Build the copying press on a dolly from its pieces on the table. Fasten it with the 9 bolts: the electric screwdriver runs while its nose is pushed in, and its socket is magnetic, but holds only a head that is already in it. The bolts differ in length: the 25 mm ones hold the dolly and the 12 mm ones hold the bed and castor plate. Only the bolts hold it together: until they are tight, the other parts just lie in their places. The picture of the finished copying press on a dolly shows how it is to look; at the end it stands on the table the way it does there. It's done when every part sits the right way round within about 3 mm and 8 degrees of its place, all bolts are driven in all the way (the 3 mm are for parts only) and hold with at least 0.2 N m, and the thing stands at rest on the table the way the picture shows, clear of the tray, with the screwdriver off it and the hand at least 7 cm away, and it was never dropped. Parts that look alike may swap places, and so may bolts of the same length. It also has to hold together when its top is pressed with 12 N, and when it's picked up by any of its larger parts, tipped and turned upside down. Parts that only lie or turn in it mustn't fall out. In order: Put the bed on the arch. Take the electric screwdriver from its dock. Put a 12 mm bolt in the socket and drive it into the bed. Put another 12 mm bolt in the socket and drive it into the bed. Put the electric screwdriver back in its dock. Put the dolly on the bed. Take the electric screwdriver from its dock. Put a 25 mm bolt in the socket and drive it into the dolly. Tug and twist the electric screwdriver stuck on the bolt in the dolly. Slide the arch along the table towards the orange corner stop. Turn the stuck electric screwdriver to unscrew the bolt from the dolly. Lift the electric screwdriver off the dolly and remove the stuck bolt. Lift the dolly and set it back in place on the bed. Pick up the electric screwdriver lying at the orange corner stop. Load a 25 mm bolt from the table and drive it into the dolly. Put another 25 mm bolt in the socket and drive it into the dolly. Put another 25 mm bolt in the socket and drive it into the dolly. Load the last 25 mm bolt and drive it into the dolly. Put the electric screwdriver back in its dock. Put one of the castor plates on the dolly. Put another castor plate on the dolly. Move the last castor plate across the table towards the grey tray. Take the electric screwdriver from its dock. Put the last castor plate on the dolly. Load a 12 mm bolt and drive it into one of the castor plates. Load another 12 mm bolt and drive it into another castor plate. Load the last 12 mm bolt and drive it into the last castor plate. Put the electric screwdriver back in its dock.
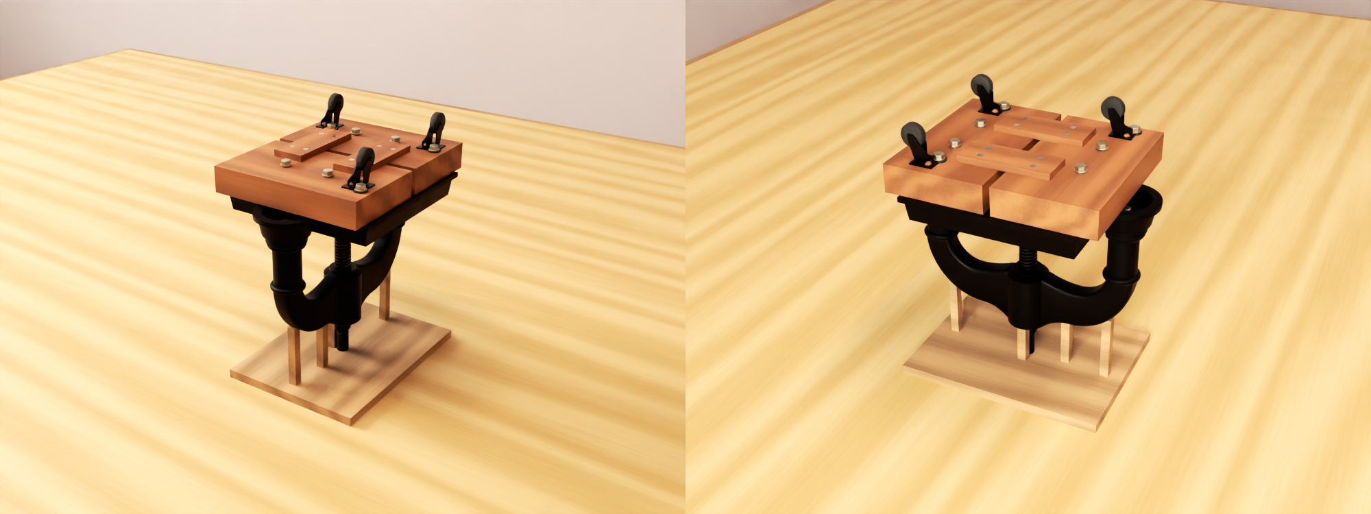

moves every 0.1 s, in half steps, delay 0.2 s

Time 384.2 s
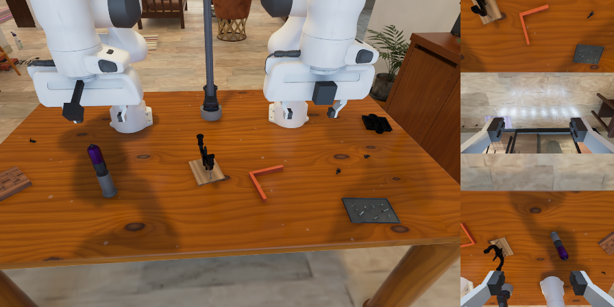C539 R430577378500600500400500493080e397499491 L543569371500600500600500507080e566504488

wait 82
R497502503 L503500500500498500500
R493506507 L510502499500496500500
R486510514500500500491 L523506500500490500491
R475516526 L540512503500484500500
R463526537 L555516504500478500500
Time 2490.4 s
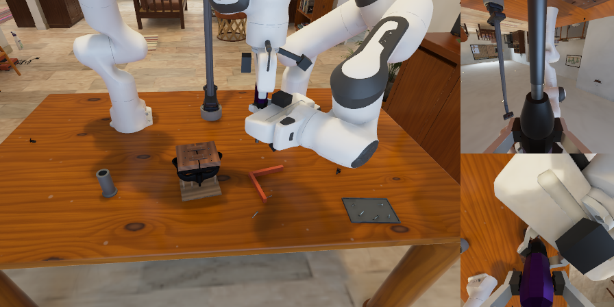C539 R521572404500600499496499400036e419512469 L519580407430500572428500430032e613537463

hold
hold
R500500500500500500491
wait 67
L500500500500500500524
hold
hold
hold
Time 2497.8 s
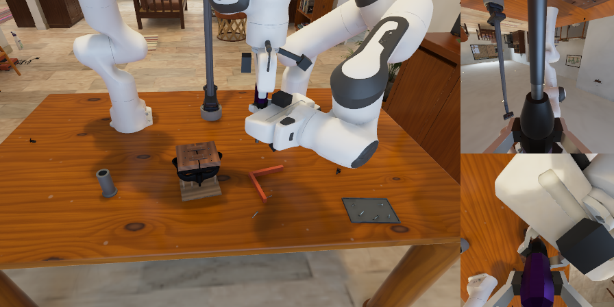C539 R521572404500600499496499400032e419512469 L519580407430500572428500430033e613537463

hold
hold
hold
L503500497
L508500491
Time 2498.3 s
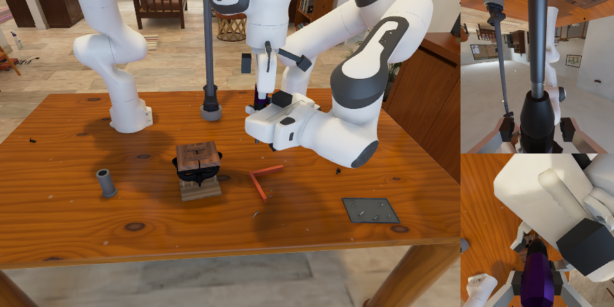C539 R521572404500600499496499400032e419512469 L519580407430500572428500430056e613537463

L514500486
L518500482
L522500477
L524498476
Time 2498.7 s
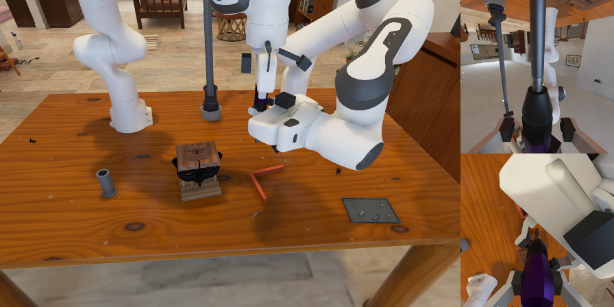C539 R521572404500600499496499400032e419512469 L521580404430500572428500430056e613538463

L521494476
L517492480
L513492487
L507492493
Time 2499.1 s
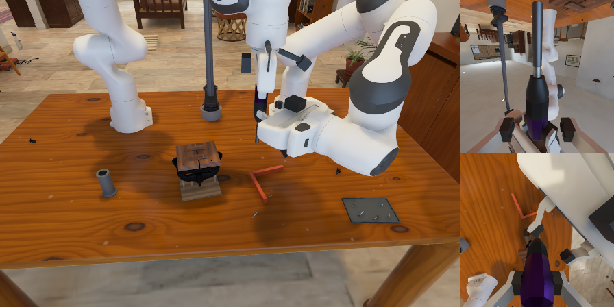C539 R521572404500600499496499400032e419512469 L526579399430500572428500430056e614541461

L503494497
L501496499
hold
hold
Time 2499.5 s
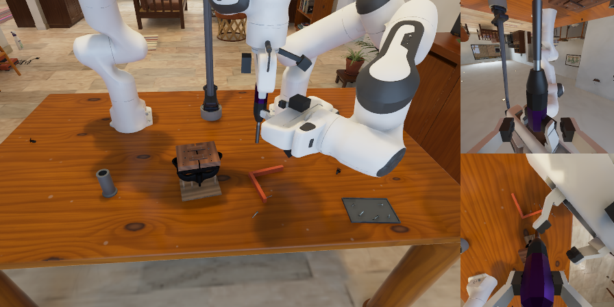C539 R521572404500600499496499400032e419512469 L527578398430500572428500430056e613542460

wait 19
L499502501501500496500
L497506503504498487500
L496512504506498477500
L494516506508496466500
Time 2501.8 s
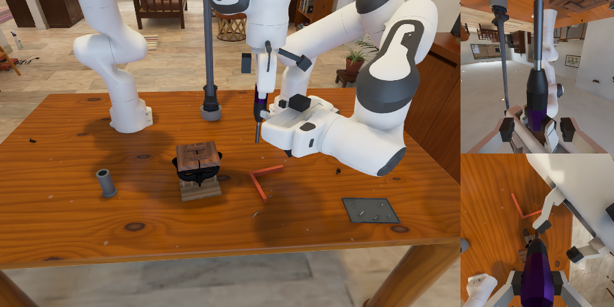C539 R521572404500600499496499400032e419512469 L527578398430501572428502430056e613541461

L493520507511492458500
L499526507512488448500
L504532507514484441500e458436531
L511532506514478435500
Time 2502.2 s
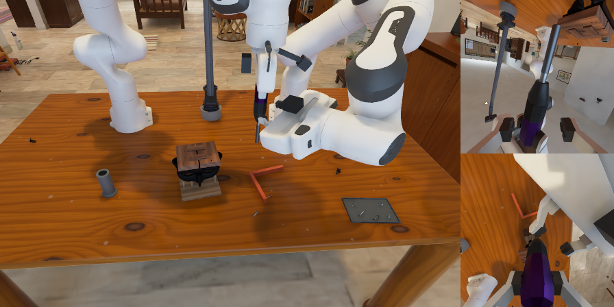C539 R521572404500600499496499400032e419512469 L526583399429518568438531428056e608531464

L521532504514472429500
L533530501514466426500
L541524501512460425500e430430560
L555518498511454424500
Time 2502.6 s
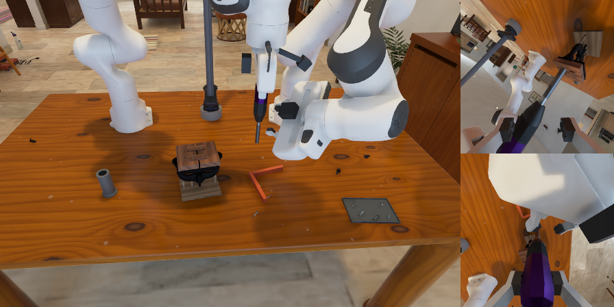C539 R521572404500600500496500400032e419513469 L530589400432543560472560425056e601520471

L566508498507448425500
L575496498501442428500
L578482501497438432500
L581472501494436438500
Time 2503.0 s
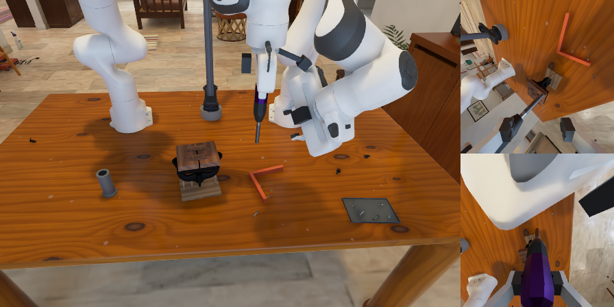C539 R521572404500600500496500400032e419512469 L544592400449577538544562434056e581504489

L581462504490434445500e416478588
L576452508486436452500
L569444515483440458500
L558446521484446465500e437502581
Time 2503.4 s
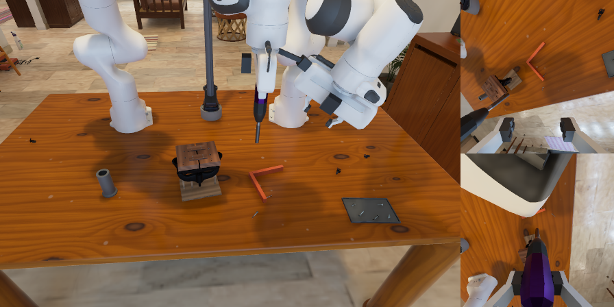C539 R521572404500600499496499400032e419512469 L560586400469594516586534462056e567499503

L545452528486454472500e457506575
L527464535491464477500e472508565
L510478541498476482500e485506555
L499492538504488487500e499504541
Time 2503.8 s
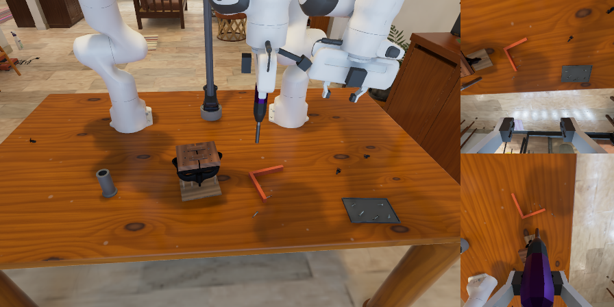C539 R521572404500600499496499400032e419512469 L571575405491600497600509497056e554499521

L495500531507494493500e507502527
L494504523507498496500
L496502516e506500508
hold
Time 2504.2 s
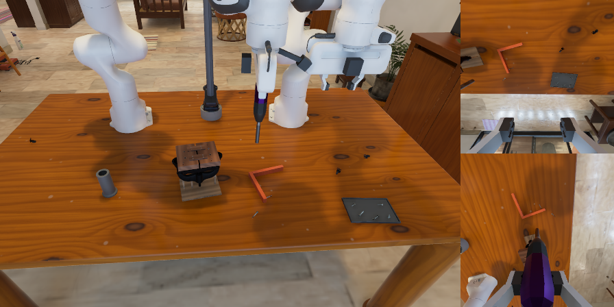C539 R521572404500600499496499400032e419512469 L571573413499600498600501507056e552500530

L499502501501500499500
hold
L500500500
hold
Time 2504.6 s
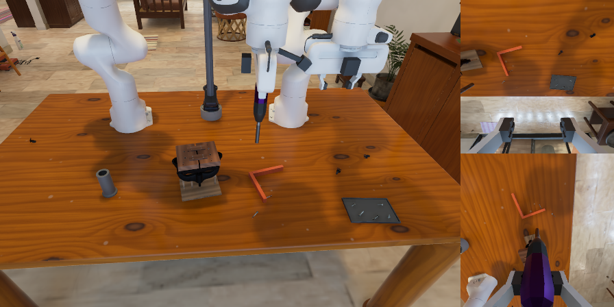C539 R521572404500600499496499400032e419512469 L571573414500600500600500507056e553500531

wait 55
R492498500 L496506496500502500500
R483498500 L490514493500504500491
R466498500 L482526487500508500500
R451500502 L473536482500512500491
R434498499 L463552475500516500500
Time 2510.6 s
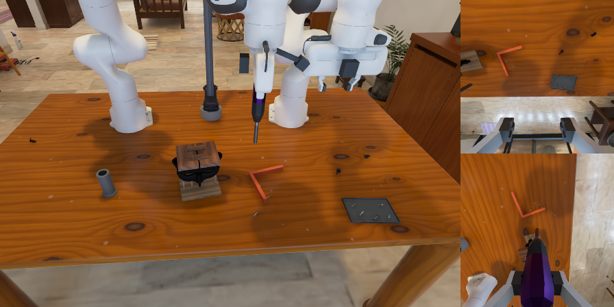C539 R518572405500600499496499400032e417510471 L569575413500600500600500505047e554500529

R421498498 L457562469500518500491
R411500496 L452570466500520500500
R407502498 L449574464499520501491
R404502498 L445576462499522501500
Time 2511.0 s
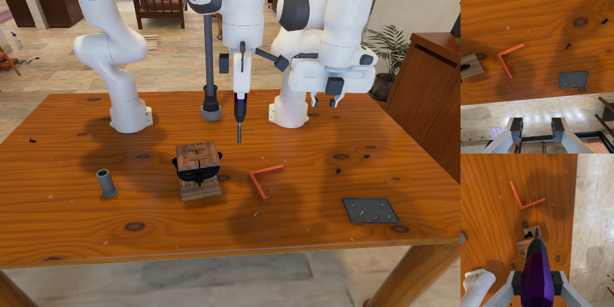C539 R506572404501600499497499400032e411505478 L563585408500600501600500494032e557499523

R404502498 L445576462499522501491
R407500498 L446576464499522501500
R407496498 L447578465499522501495
R404498498 L447578468497522500500
